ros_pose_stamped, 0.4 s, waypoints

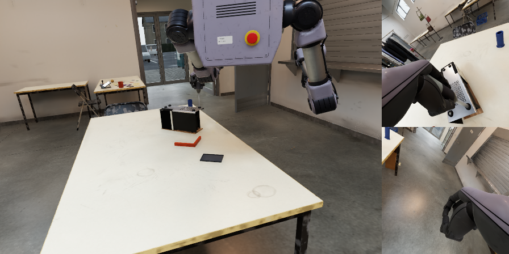R 481 -330 310, 1 0 -100, 100 0 1, 0, tips 16 41 108, 21 51 108, 5 44 69, -11 41 61, -27 38 55. L 643 311 306, -1 4 -100, -19 -98 -4, 25, tips 14 -18 124, 21 -57 127, 5 -58 125, -12 -43 56, -28 -40 50. Base. Camera -947 -61 591, 91 25 -33, 24 -97 -7
right_pose: {position: {x: 0.4806, y: -0.3305, z: 0.3101}, orientation: {x: 0.707, y: 0.707, z: 0.001, w: 0.003}}
right_gripper: {position: 0.0000}
right_thumb: {thumb_x: 0.0162, thumb_y: 0.0410, thumb_z: 0.1076}
right_index: {index_x: 0.0212, index_y: 0.0510, index_z: 0.1083}
right_middle: {middle_x: 0.0050, middle_y: 0.0439, middle_z: 0.0688}
right_ring: {ring_x: -0.0115, ring_y: 0.0408, ring_z: 0.0613}
right_little: {little_x: -0.0273, little_y: 0.0384, little_z: 0.0551}
left_pose: {position: {x: 0.6432, y: 0.3105, z: 0.3060}, orientation: {x: -0.995, y: 0.095, z: 0.006, w: 0.019}}
left_gripper: {position: 0.0247}
left_thumb: {thumb_x: 0.0142, thumb_y: -0.0179, thumb_z: 0.1242}
left_index: {index_x: 0.0213, index_y: -0.0570, index_z: 0.1265}
left_middle: {middle_x: 0.0050, middle_y: -0.0583, middle_z: 0.1253}
left_ring: {ring_x: -0.0118, ring_y: -0.0432, ring_z: 0.0555}
left_little: {little_x: -0.0277, little_y: -0.0401, little_z: 0.0504}
base: {forward: 0.0000, left: 0.0000, turn_left: 0.000}

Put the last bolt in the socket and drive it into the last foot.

right_pose: {position: {x: 0.4803, y: -0.3306, z: 0.3100}, orientation: {x: 0.707, y: 0.707, z: 0.001, w: 0.003}}
right_thumb: {thumb_x: 0.0165, thumb_y: 0.0414, thumb_z: 0.1079}
right_index: {index_x: 0.0213, index_y: 0.0508, index_z: 0.1077}
right_middle: {middle_x: 0.0050, middle_y: 0.0439, middle_z: 0.0681}
right_ring: {ring_x: -0.0116, ring_y: 0.0408, ring_z: 0.0605}
right_little: {little_x: -0.0275, little_y: 0.0382, little_z: 0.0544}
left_pose: {position: {x: 0.6424, y: 0.3101, z: 0.3003}, orientation: {x: -0.995, y: 0.095, z: 0.005, w: 0.018}}
left_gripper: {position: 0.0098}
left_thumb: {thumb_x: 0.0200, thumb_y: -0.0630, thumb_z: 0.1072}
left_index: {index_x: 0.0183, index_y: -0.0302, index_z: 0.1135}
left_middle: {middle_x: 0.0050, middle_y: -0.0405, middle_z: 0.1156}
left_ring: {ring_x: -0.0116, ring_y: -0.0431, ring_z: 0.0554}
left_little: {little_x: -0.0275, little_y: -0.0398, little_z: 0.0509}
